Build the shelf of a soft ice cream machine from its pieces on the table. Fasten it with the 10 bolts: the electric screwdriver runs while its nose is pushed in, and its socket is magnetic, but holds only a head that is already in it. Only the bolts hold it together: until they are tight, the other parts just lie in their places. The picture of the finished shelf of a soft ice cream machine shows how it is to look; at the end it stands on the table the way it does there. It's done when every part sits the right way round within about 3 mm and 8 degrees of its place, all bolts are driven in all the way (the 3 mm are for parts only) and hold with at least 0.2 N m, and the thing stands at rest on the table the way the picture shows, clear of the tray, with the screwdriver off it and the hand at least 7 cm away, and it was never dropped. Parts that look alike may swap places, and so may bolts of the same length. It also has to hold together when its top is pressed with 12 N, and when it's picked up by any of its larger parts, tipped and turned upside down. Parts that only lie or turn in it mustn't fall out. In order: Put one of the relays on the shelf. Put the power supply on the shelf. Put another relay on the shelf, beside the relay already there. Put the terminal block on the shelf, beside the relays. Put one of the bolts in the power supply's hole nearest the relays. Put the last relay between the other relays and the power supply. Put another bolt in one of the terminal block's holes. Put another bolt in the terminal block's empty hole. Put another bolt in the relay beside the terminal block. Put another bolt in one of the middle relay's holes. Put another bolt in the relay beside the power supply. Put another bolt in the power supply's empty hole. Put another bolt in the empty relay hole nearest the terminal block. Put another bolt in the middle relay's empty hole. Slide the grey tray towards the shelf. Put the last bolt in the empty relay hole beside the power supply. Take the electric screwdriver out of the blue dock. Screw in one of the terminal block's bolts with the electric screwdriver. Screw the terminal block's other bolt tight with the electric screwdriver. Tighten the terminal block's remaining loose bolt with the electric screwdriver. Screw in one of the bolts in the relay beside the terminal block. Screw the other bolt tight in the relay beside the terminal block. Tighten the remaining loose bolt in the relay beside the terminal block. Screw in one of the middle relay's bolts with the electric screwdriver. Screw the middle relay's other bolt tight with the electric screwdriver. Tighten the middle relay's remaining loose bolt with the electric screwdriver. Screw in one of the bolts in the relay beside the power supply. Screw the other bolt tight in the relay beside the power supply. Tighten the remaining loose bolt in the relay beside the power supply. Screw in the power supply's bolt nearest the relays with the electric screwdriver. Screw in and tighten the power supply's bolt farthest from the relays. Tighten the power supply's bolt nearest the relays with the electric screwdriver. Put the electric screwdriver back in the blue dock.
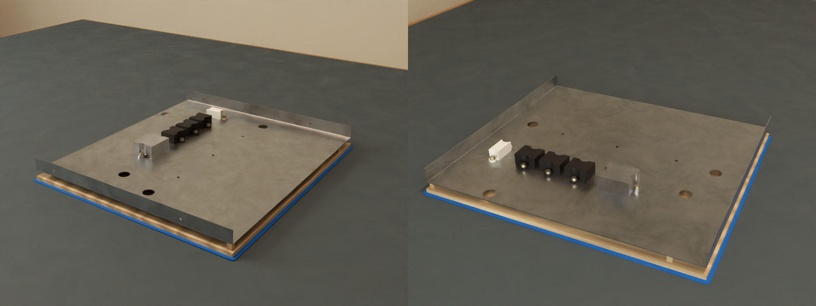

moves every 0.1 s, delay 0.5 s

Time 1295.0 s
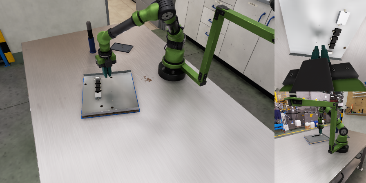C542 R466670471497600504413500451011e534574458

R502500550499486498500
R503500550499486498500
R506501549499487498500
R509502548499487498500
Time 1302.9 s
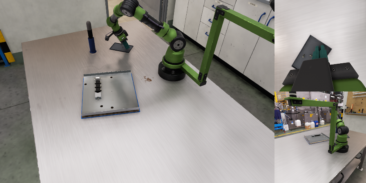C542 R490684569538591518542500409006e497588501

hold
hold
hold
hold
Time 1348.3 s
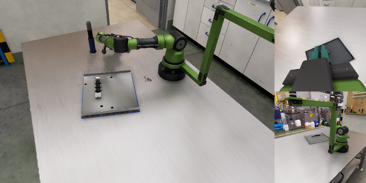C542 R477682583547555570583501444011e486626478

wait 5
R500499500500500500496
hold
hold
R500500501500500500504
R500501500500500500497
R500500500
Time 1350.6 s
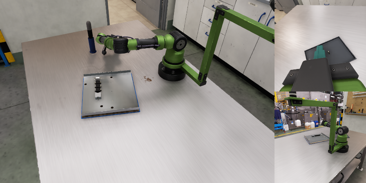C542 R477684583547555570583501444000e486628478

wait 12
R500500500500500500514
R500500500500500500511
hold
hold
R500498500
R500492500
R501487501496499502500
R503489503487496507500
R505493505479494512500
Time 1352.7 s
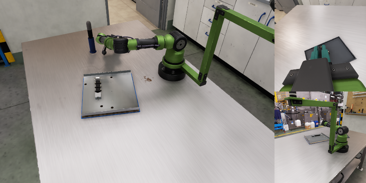C542 R477684583547555570583501444014e486628478

R506496505475493514500
R506498505473493514519
R505500505472492514500
R505501505472492513500
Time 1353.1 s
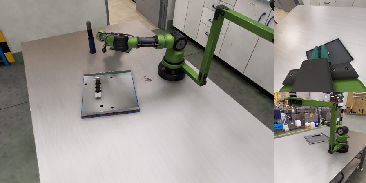C542 R477681583546557569583501444011e486624478

R505501505472492512500
R504500505475493511500
R503499504481494509500
R502499502488496506500
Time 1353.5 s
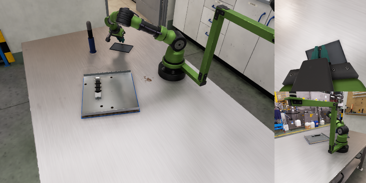C542 R480679585523588543589499454011e491598493

hold
hold
hold
hold
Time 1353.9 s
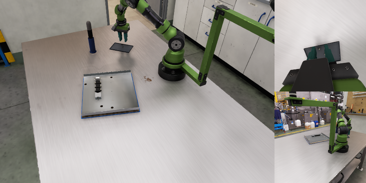C542 R482679587503600508593500464030e502584517

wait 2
R500500500499500500500
hold
R500500500500500500500
R500500500
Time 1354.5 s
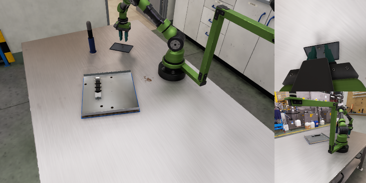C542 R483679588499600501594501467030e505583524

hold
hold
hold
hold
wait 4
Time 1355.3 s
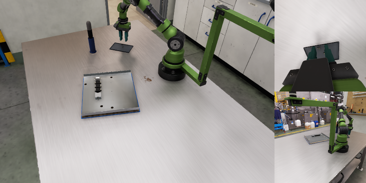C542 R483679588499600500594501467030e505583524

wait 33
R500499500
R500495498
R500494494
R499498485500499499500
R498503480500499499494
R499505482
R500504489
R500502495500500500494
hold
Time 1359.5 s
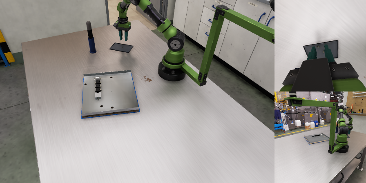C542 R483677586499600500594501467030e506582523

R500500500500500500493
hold
hold
hold
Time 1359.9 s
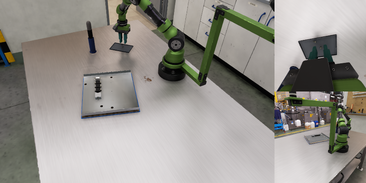C542 R482679580500600500595500468024e506580518

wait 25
R499503497
R497506494
R496510490
R496513488500501500500
R497512491
R498510496
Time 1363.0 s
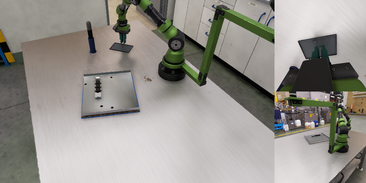C542 R482679579500600500595500468011e506580518

R500507499
R500505501
R500502501
hold
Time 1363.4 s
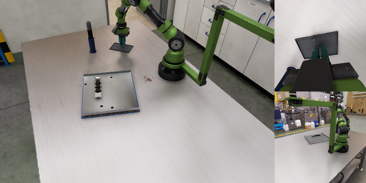C542 R481682576500600500595500468011e504581516

hold
R500500500
hold
hold
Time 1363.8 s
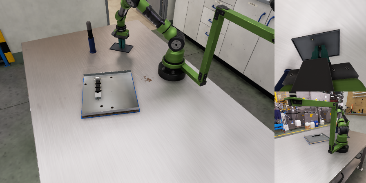C542 R480686574500600500594500467011e503583516

R500500500500500500497
R500500500500500500504
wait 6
R500500500500500500504
hold
hold
hold
hold
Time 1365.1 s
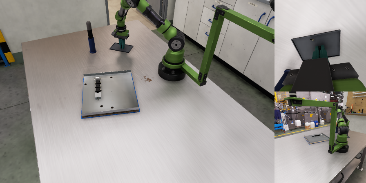C542 R480687575500600500594500467007e503583517

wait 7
R500496500500501500500
R500492500500504500500
R500491501500513500500
R500494502500524500500
R500497502500530500500
R500497502500532500500
R500497502500532500500
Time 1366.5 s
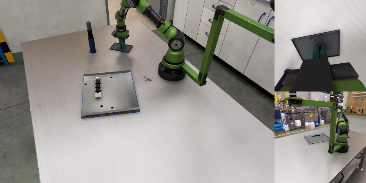C542 R480686575500600500594500467006e503582516

R499498502500532501500
R500499502500532500500
R500499502500533500500
R500499502500533500500
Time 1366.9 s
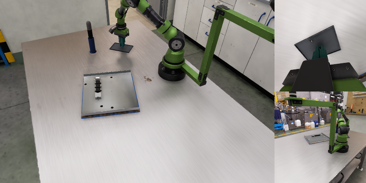C542 R480683575500600500583500444006e503582515

R500500501500532500500
R500500502500532500500
R499501502500532500500
R499501502500532500500
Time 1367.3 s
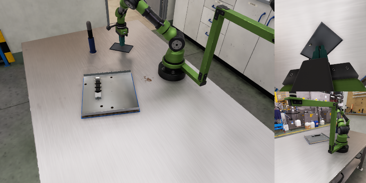C542 R480682576500600500542500409006e501584513

R500501502500532500500
R500502502500533501500
R500503502500533500500
R500503502500532500500
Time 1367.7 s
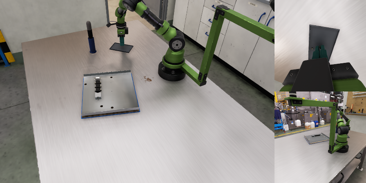C542 R480682577500600500500500400006e499586512

R500503502500532500500
R500505502500528500500
R500506501500521500500
R500506501500512500500
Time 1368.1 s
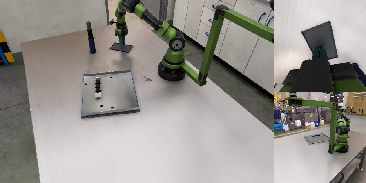C542 R480683578500600500448500415006e498588512

R500506501
R500504500
hold
hold
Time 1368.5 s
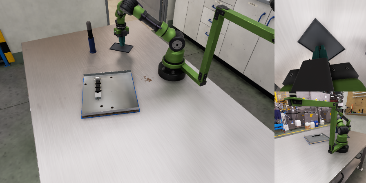C542 R480684578500600500415500447006e496591511

hold
hold
hold
hold
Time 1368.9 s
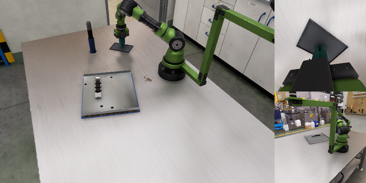C542 R480687579500600500410500457006e495592512

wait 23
R500500500500500500514
R500500500500500500505
hold
hold
R500500500500500500494
hold
R500499500500501500500
R500495500499503500500
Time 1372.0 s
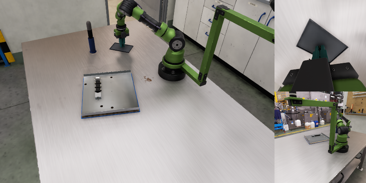C542 R480687579500600500410500456007e495592512

R500491501498506500497
R501490501495516499500
R501492500492525499500
R500494499490529499507
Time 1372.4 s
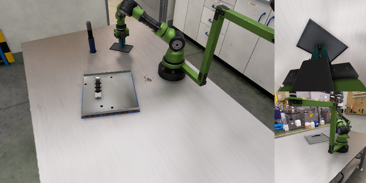C542 R480687579500600500410500456011e495592512

R499494499490530500500
R500494499490531500500
R500495500490531501500
R500496500490530503500
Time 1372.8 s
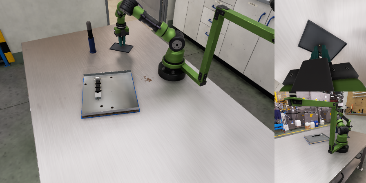C542 R480684579500600498407500464014e496591513

R500496499491530504500
R500496499491531504500
R500497500492531505500
R500496501493530507500
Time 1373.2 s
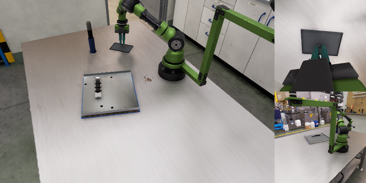C542 R480681578496598483401498513011e498591520

R499496499493530508500
R500497500494530508500e508490497
R500497500495530508500
R500497500496530509500
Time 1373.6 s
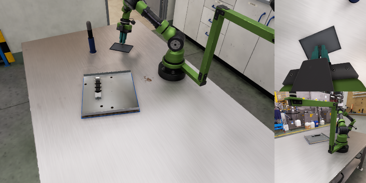C542 R480679578481595474417498556011e502588525

R500497500497530509500
R500498499499530509500
R499498499500530510500
R499499500501530510500e506490483
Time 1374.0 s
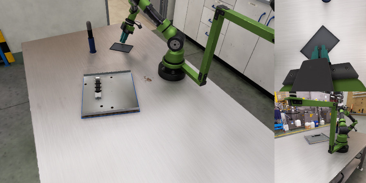C542 R480678578462590477446498584011e506583526

R499499500501530509500
R500499500503530509500
R500500500504530509500e495500474
R501500501505531508500
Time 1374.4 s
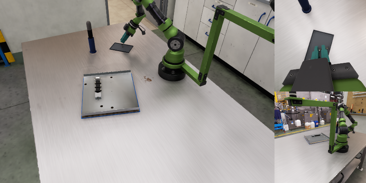C542 R480676578442581499495498600011e510577522

R501500501506531508500
R501500500507530508500e479521452
R502500500507529507500
R501500500505523505500
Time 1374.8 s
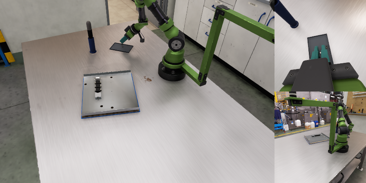C542 R479676578436573525535499594011e512573514

R500500500503515504500
R500500500502507502500
hold
hold
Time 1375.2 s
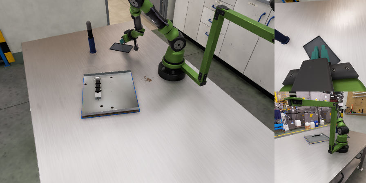C542 R480676578450561561577499564011e505578497

hold
hold
hold
hold
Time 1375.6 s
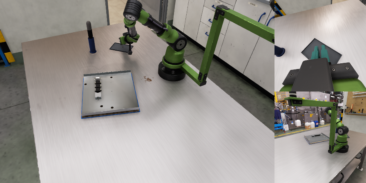C542 R480676578463555575590500544011e501586483

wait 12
R500505500
R501511501
R501514501
R500514500
R500511500
R500508500
hold
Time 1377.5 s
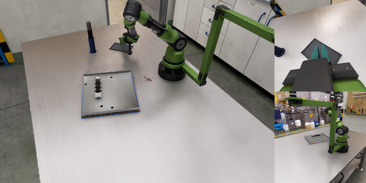C542 R480677578463555575590500544011e500587483

hold
hold
hold
hold
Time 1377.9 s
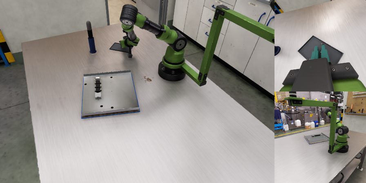C542 R480683578463555575590500544011e496592485

hold
hold
R500500500500501500497
R500500500500501500504
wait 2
R499500499500499500504
R500501499500499500504
